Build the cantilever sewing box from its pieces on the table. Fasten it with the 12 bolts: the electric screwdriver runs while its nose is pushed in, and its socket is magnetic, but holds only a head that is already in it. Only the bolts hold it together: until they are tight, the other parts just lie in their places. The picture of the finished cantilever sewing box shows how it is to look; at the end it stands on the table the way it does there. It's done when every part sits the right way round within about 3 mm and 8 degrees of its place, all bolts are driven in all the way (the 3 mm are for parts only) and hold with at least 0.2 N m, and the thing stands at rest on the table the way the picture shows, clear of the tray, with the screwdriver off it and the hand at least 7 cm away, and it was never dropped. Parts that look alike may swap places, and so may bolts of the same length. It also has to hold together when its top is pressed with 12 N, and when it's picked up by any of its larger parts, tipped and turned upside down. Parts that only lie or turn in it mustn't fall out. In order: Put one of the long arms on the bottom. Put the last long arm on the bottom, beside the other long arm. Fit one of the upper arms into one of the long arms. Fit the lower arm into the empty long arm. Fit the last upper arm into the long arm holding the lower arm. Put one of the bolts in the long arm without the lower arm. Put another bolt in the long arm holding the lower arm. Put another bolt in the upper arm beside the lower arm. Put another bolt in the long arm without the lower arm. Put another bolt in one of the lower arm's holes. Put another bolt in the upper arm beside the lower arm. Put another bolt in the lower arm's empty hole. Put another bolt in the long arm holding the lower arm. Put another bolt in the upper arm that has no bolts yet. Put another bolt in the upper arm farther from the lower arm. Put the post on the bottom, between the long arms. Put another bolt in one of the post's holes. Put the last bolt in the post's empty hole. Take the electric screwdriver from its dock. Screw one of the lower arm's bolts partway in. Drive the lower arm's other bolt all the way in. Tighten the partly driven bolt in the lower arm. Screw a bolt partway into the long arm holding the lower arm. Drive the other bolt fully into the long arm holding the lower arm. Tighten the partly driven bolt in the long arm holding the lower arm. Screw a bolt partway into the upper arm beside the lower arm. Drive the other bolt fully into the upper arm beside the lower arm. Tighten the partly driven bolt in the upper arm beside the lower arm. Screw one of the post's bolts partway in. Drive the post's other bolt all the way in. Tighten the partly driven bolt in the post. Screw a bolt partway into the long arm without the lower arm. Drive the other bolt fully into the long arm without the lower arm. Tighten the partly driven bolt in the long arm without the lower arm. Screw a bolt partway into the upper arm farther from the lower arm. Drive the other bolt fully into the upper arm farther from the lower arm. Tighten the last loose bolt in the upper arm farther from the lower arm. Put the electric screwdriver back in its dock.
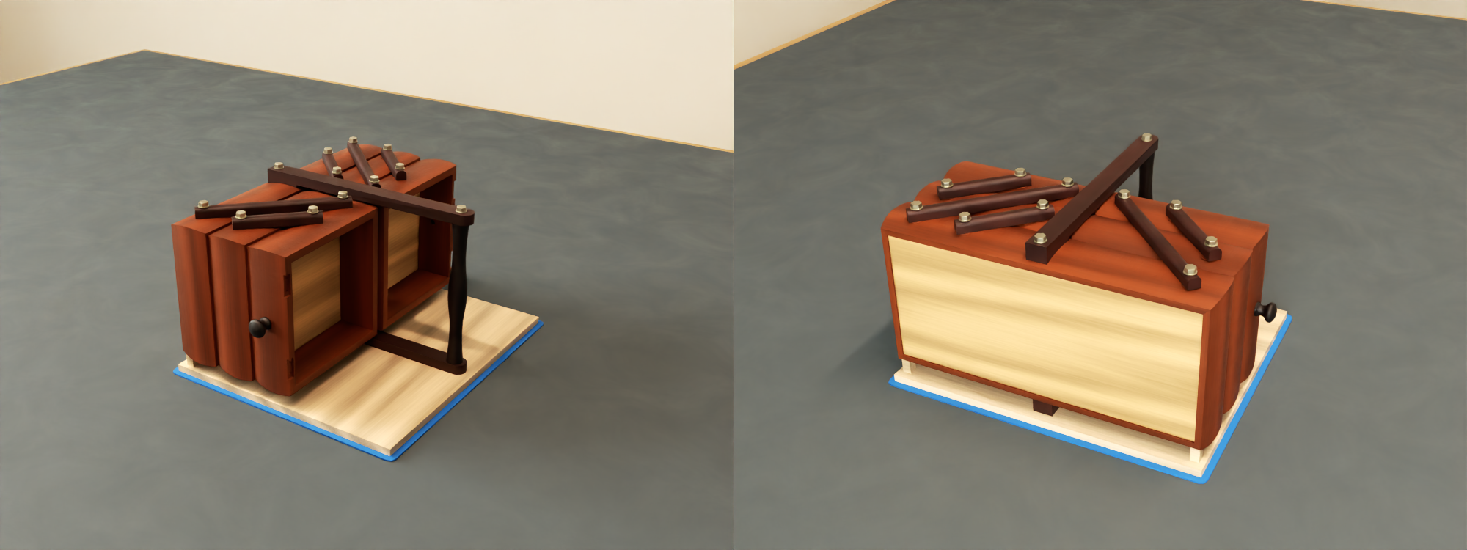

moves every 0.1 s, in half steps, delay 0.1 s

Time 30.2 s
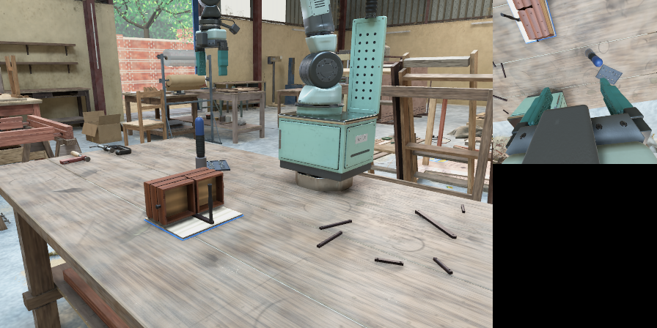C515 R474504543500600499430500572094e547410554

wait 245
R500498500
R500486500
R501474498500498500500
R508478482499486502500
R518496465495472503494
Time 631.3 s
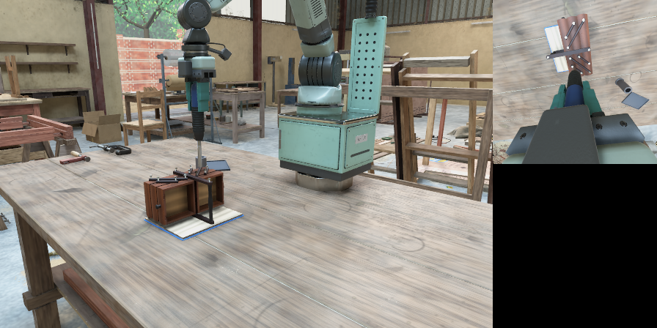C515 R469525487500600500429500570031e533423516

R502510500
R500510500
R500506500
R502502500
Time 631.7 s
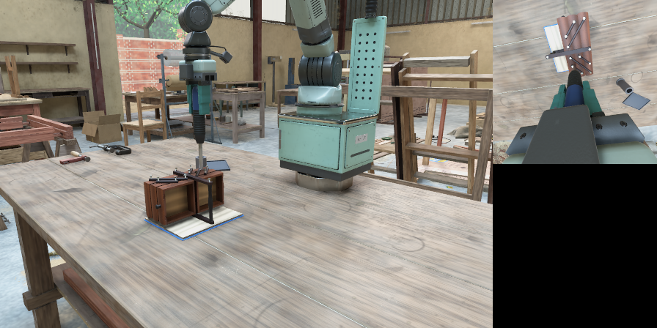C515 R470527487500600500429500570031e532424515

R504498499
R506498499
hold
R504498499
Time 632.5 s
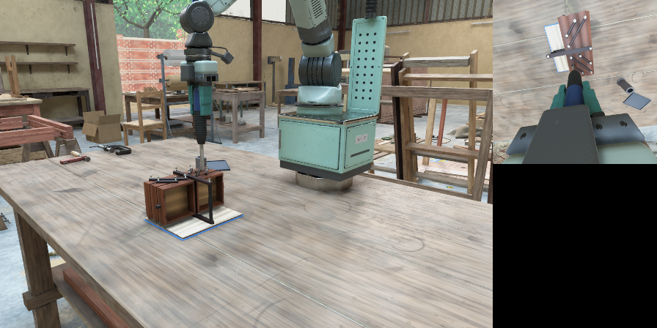C515 R471527487500600500429500570031e533423515

R498488500
R496492499
R493496498
R493498498
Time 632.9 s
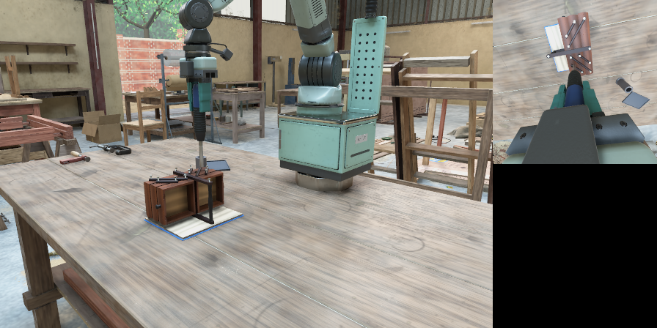C515 R470525487500600500429500570031e533423516

hold
hold
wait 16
R504498499
R506498501
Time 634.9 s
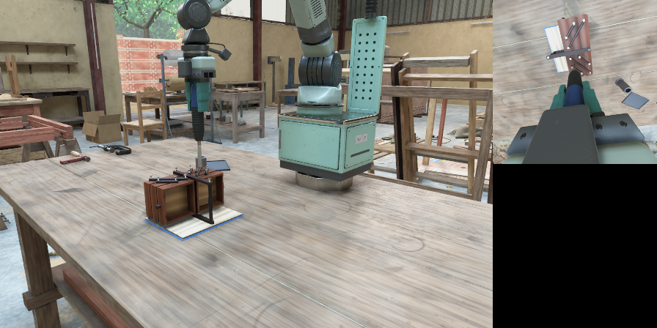C515 R469525486500600500429500570031e532423515

R508500500
R508500500
R510500498
R510500498
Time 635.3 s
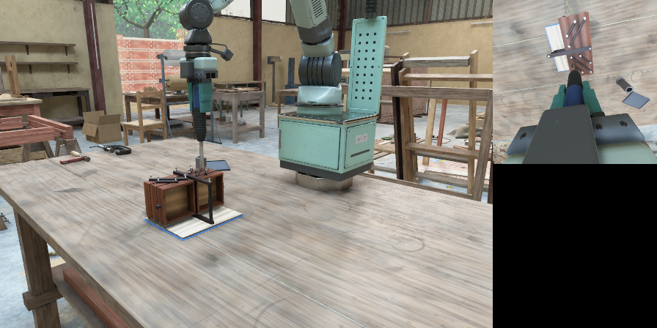C515 R471525487500600500429500570031e533423516

R508500498
R508498498
R506500499
hold
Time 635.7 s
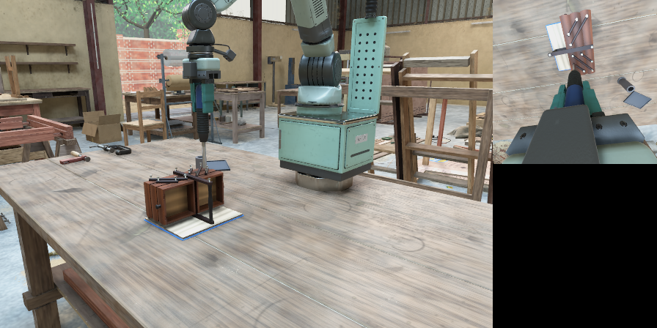C515 R473526486500600500429500570031e534422516

R500502500
hold
R500500500
R500500500
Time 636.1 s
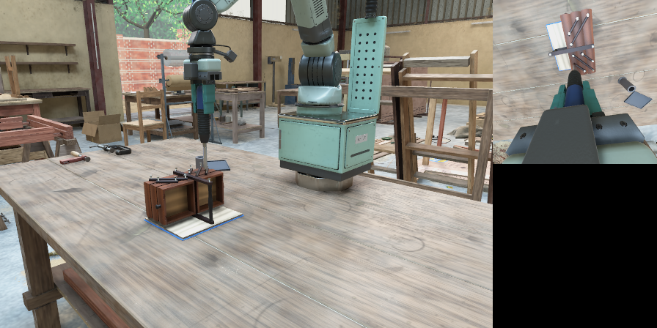C515 R473526486500600500429500570031e534422516

hold
R500502500
hold
R500498500
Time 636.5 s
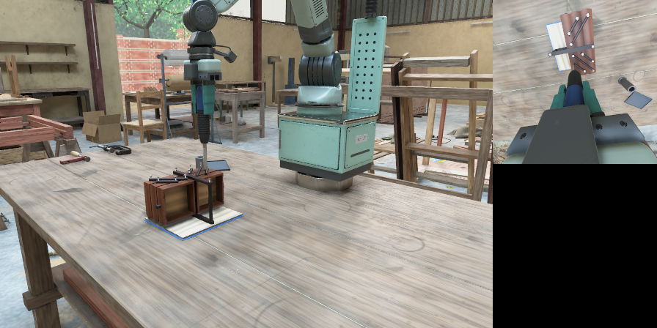C515 R473527486500600500429500570031e534423516

hold
hold
hold
hold
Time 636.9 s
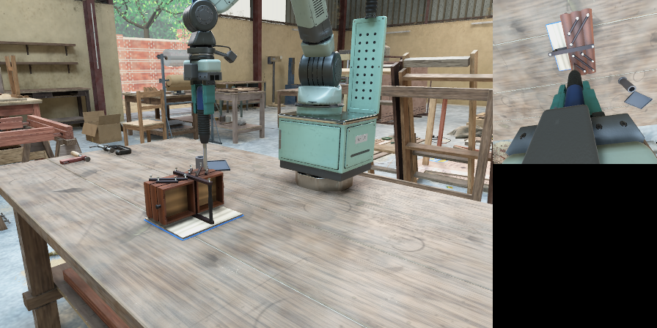C515 R473527486500600500429500570031e534423516

hold
hold
hold
hold
hold
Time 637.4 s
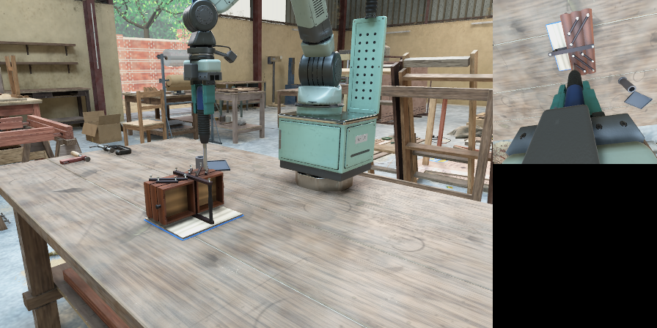C515 R473527486500600500429500570031e534423516

hold
hold
R500500502
hold
hold
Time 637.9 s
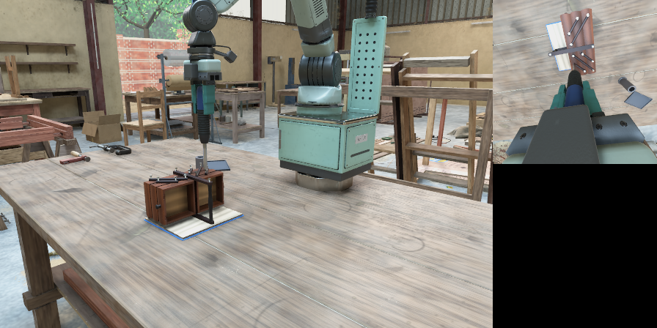C515 R473527486500600500429500570031e534423516

hold
hold
hold
hold
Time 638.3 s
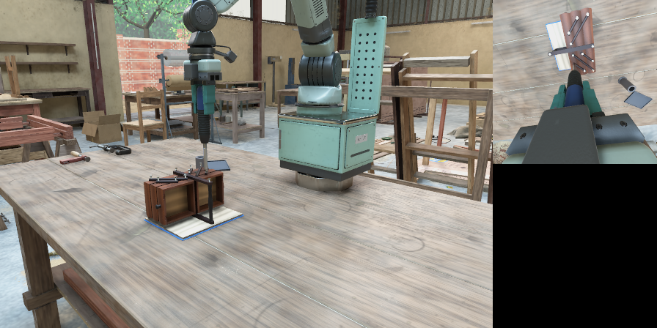C515 R473527486500600500429500570031e534423516

hold
R500500498500498500500
R498498499500490500500
R496496499500482502500
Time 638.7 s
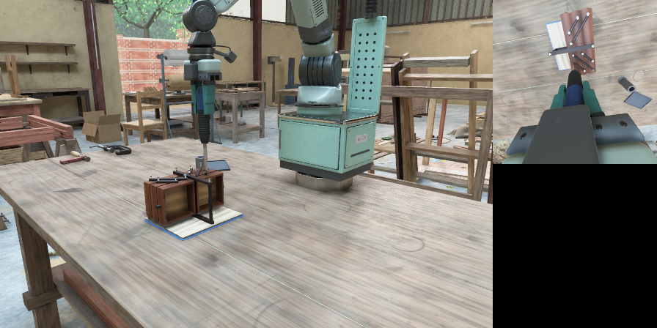C515 R473527486501600500428500569031e534423516

R498496499499472502500
R500498500498464500500
R500498502500462500500
R500498500500468500500
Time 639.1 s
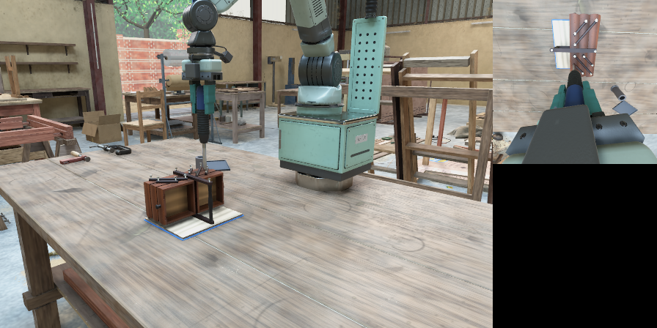C515 R472526486500600499415500552031e533422517

R500500500500480500500
hold
R500502500
hold
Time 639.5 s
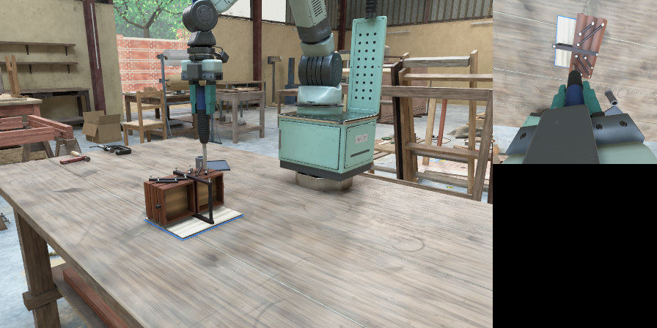C515 R473527486500600499409500541031e532422518

hold
hold
hold
hold
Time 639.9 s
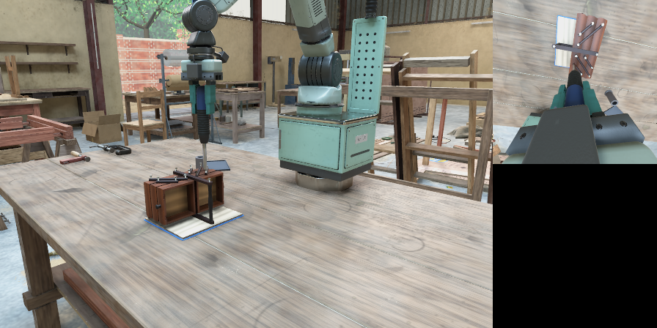C515 R473527486500600499409500541031e532422518

hold
hold
hold
R500500500500494500500
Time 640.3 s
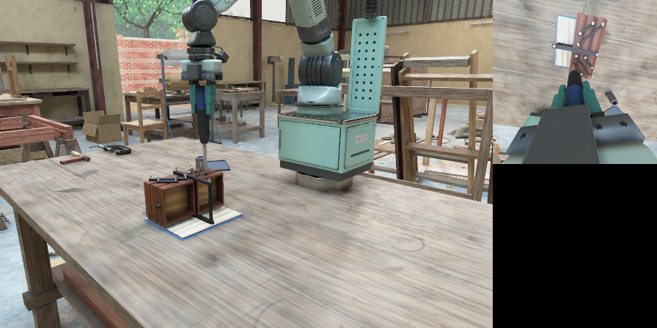C515 R473527486500600500409500541031e532422518

R500496500500488500500
R500496500500478500500
R500496500498468500500
R500498500498462500500
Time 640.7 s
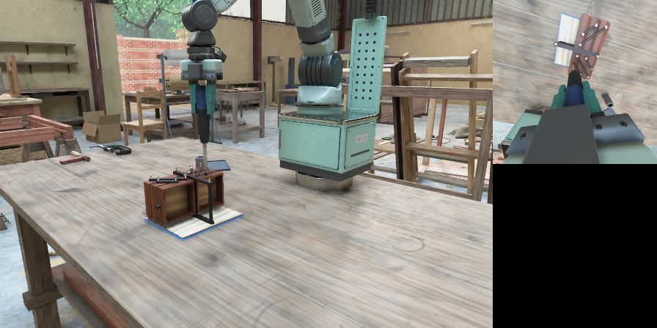C515 R473526486500600500405500530031e532422518

R500498500500462500500
R500498500500474500500
R500498500500488500500
R500500498
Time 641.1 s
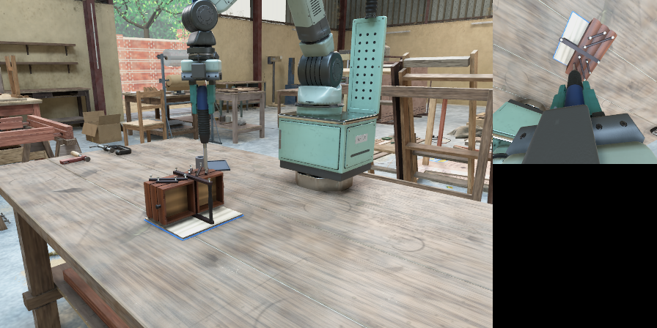C515 R473526486500600499400500508031e531422520

R500502498
hold
hold
hold
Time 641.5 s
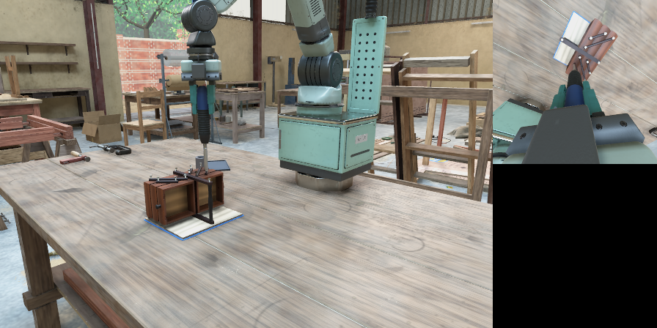C515 R473527486501600500400501508031e531422520

hold
hold
hold
hold
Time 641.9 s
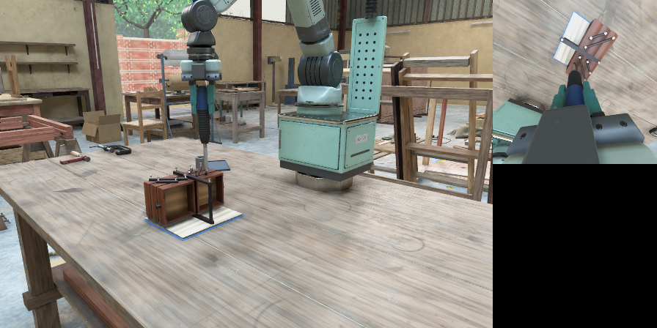C515 R473527486501600499400501508031e531422520

R500500500500502502500
R502494500500506502500
R502490500499512502500
R500488498498518500500
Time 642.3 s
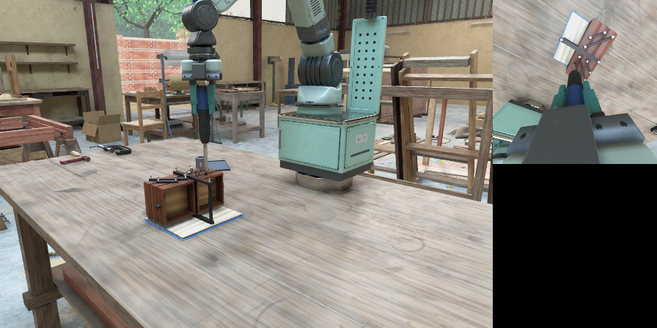C515 R473526486500600500401500511031e531422520

R497492497500522500500
R490494494500518500500
R488496493500512500500
R488498493
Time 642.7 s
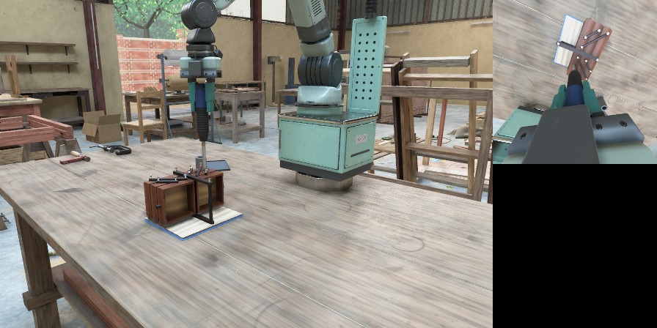C515 R472525485500600499403500524031e532422519

R490498494
R493498498
R498498499
hold
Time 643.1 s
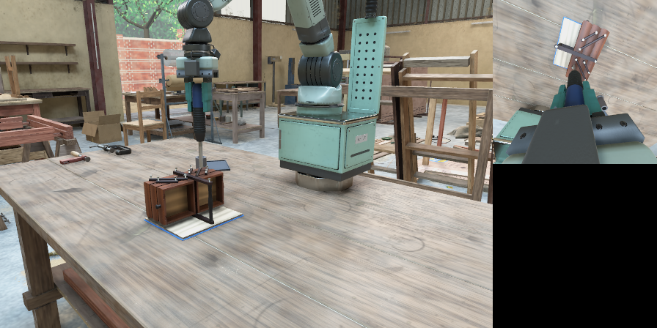C515 R470525484500600499403500525031e530423518

hold
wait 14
R503500503
R505500505
R508500506
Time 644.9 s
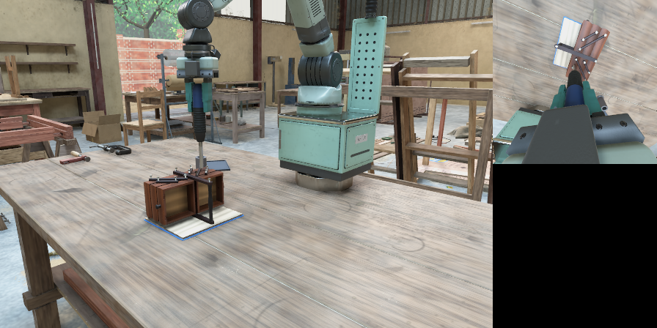C515 R471525485500600499403500525031e530423518

R508500506
R508500506
R507500504
R507500504
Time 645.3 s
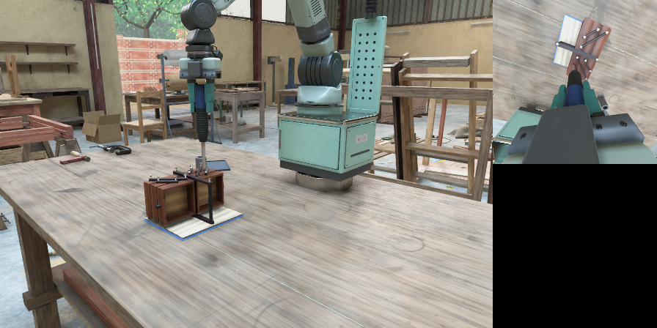C515 R472525486500600499403500525031e531422519

R505500505
R503500503
hold
R500500500
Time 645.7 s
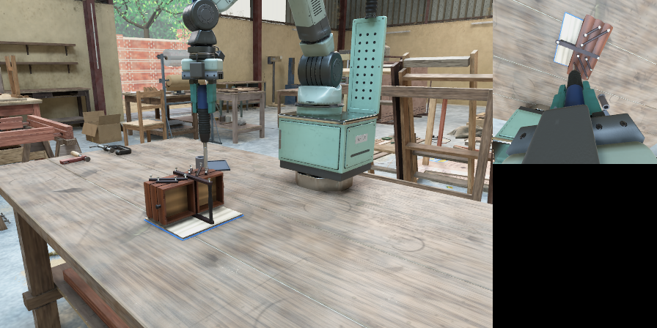C515 R473526487500600499403500525031e532421520

R500502500
hold
R500500500
R500500500
R500502500
